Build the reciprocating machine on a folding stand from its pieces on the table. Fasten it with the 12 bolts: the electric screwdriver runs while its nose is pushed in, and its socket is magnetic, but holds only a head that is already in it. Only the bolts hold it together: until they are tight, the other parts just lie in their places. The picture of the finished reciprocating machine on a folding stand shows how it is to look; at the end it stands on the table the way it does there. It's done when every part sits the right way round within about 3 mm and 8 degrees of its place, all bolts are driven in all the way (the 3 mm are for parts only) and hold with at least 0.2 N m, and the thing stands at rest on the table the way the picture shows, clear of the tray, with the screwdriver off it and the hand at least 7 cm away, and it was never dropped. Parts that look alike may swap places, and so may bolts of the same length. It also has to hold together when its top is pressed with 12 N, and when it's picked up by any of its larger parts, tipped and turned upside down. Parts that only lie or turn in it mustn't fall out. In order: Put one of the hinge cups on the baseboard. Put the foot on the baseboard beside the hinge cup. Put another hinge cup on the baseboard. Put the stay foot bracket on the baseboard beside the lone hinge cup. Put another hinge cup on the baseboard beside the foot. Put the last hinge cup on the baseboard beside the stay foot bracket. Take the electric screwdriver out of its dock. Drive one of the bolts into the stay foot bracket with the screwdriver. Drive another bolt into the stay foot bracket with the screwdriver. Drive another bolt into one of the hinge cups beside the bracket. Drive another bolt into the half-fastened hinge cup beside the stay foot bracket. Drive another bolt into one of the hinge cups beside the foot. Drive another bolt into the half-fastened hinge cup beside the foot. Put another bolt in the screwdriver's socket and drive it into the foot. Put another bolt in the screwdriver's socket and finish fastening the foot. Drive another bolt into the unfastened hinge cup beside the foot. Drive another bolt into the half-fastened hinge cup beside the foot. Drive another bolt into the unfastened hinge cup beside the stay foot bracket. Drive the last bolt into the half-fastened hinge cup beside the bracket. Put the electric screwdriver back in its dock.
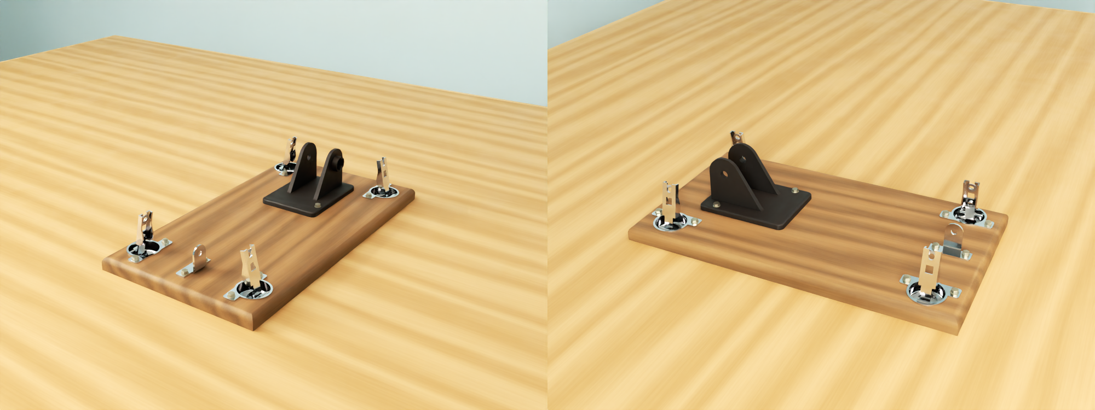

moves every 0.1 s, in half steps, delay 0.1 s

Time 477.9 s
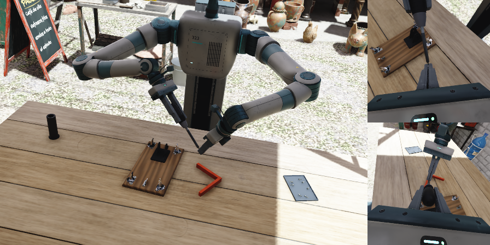C533 R512694557555568452442489419033e400670624 L533720539463587532566500575002e631645558

hold
R507490497
hold
hold
hold
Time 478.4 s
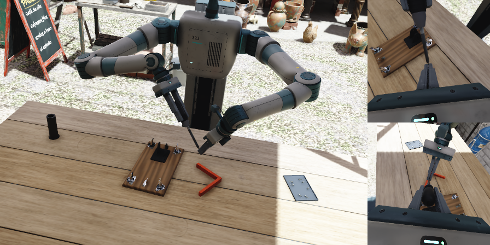C533 R513692556551574455443490418033e404666617 L533720539463587533566500575002e631645558

hold
hold
hold
R502498502493492507500
R502498502473462523500
R502500502451430543500e492470498
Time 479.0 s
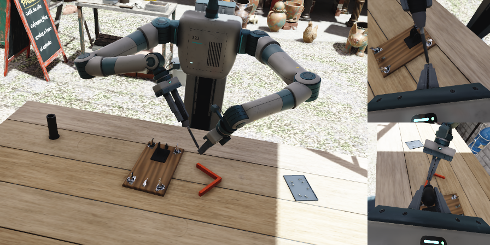C533 R513692556550574455448485416033e404665617 L533720539463587533566500575002e631645558

R501500504434408556500
R503498505429396563500
R503498505426394565500
R503498505433402560500e494456499
R501498504453430542500
